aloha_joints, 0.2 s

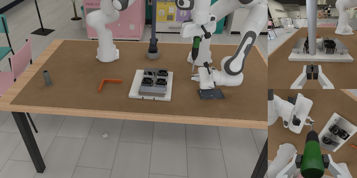R joints 44 40 23 59 -15 83 38, 451 269 352, -1 0 -100, 44 -90 0, 37. L joints -69 48 47 139 50 66 23, 449 278 104, 0 -100 -1, -100 0 -1, 2. Camera 1746 107 939, -80 -12 -59, -13 99 -3
[-1.205, 0.829, 0.813, 2.427, 0.876, 1.151, 0.394, 0.03, 0.774, 0.706, 0.408, 1.028, -0.264, 1.453, 0.665, 0.46]

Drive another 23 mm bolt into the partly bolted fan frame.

[-1.205, 0.829, 0.813, 2.427, 0.876, 1.151, 0.394, 0.06, 0.773, 0.706, 0.408, 1.031, -0.264, 1.451, 0.665, 0.00]
